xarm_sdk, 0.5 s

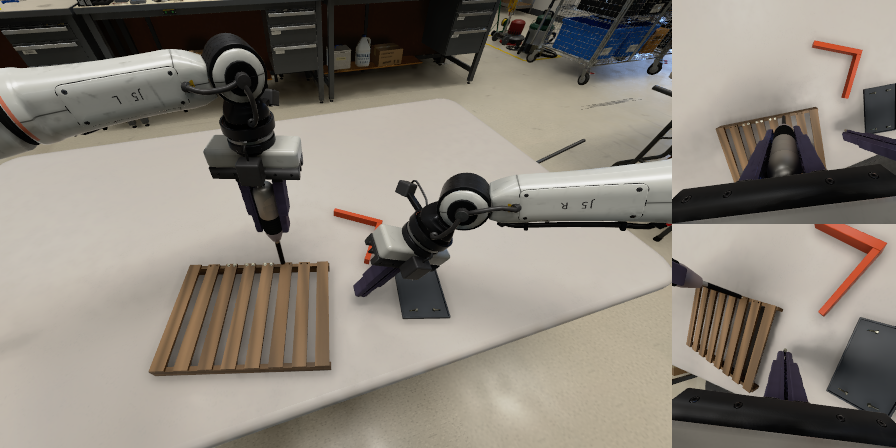R 409 -43 60, -2 46 -89, 21 -87 -45, 2. L 481 126 164, -2 0 -100, 0 -100 0, 36. Base. Head 1 48. Camera 148 2 536, 67 2 -74, 2 -100 0
right.set_servo_cartesian([409.1, -43.2, 59.9, -153.1, -4.5, 11.5])
right.set_gripper_position(12)
left.set_servo_cartesian([481.0, 126.1, 164.2, -180.0, 1.2, -0.1])
left.set_gripper_position(238)
base.move(0.0, 0.0, 0.0)
head.move(1.3, 48.0)

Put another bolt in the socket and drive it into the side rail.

right.set_servo_cartesian([379.0, -7.8, 68.4, -157.2, -23.5, 46.6])
right.set_gripper_position(3)
left.set_servo_cartesian([481.0, 126.1, 160.3, -180.1, 1.2, -0.1])
left.set_gripper_position(173)
base.move(0.0, -0.1, 0.0)
